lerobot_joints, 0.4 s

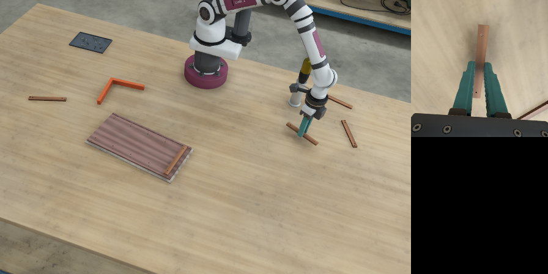R joints -66 49 90 -12 48 -11, 189 412 794, 0 0 -100, -89 45 0, 14. Camera 1196 291 1781, -65 -14 -75, -31 95 9
{"j1.pos": -65.5, "j2.pos": 48.6, "j3.pos": 89.7, "j4.pos": -12.3, "j5.pos": 48.3, "j6.pos": -10.7, "grip.pos": 17}

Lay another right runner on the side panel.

{"j1.pos": -54.7, "j2.pos": 39.9, "j3.pos": 103.2, "j4.pos": -11.0, "j5.pos": 43.2, "j6.pos": -10.0, "grip.pos": 11}
